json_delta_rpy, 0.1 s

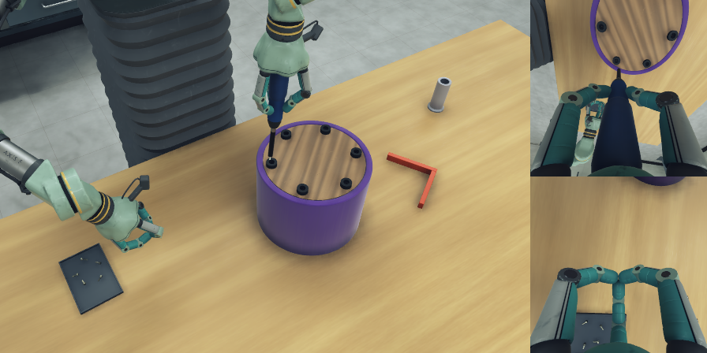R 502 -242 94, 4 51 -86, 94 -32 -14, 3, tips 0 -10 132, 8 4 132, -8 5 132. L 549 34 376, -2 -7 -100, 71 70 -6, 22, tips 0 19 145, 18 -10 146, -16 -8 146. Base. Camera 1130 -341 973, -56 34 -76, 51 86 0

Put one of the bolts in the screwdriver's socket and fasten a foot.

{"right": {"position": {"x": -0.5, "y": -17.0, "z": -5.0}, "rotation": {"roll": -4.1, "pitch": -0.7, "yaw": 2.1}, "grip": 0.06, "thumb": {"thumb_x": 0.0, "thumb_y": -1.3, "thumb_z": -0.1}, "index": {"index_x": 1.1, "index_y": 0.7, "index_z": -0.1}}, "left": {"position": {"x": 0.6, "y": 1.2, "z": -4.8}, "rotation": {"roll": 0.8, "pitch": -0.2, "yaw": 0.0}, "grip": 0.06}}
